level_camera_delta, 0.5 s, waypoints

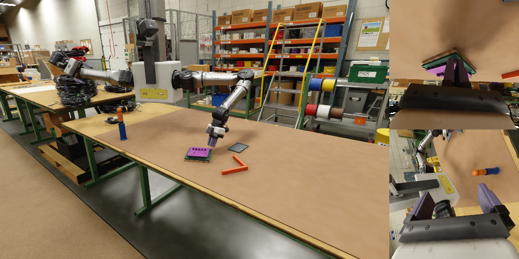R -640 112 1273, 87 50 -6, -49 82 -31, 92. L 82 487 1080, -30 93 -21, 56 -1 -83, 6. Base. Camera 537, -1 35 94, 100 2 0

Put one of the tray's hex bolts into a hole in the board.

R500500500500500499500 L500504500500500500494 B501500500
